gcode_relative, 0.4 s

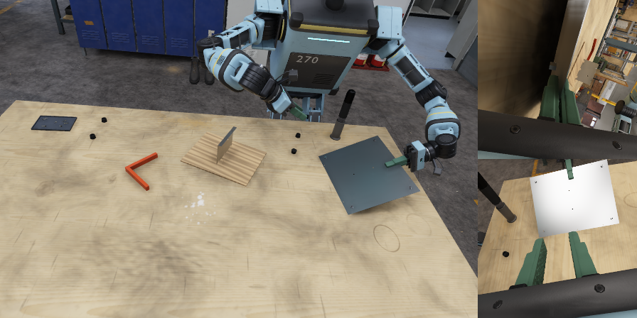R 567 -161 288, -14 81 -58, 99 17 0, 30. L 570 218 91, 12 -90 -42, 6 -42 91, 1. Base. Camera 1443 -429 837, -75 8 -65, 2 100 10

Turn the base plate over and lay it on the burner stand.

T2 G91 G1 X3.0 Y-21.7 Z37.3 A11.0 B1.5 C0.3 S0.3
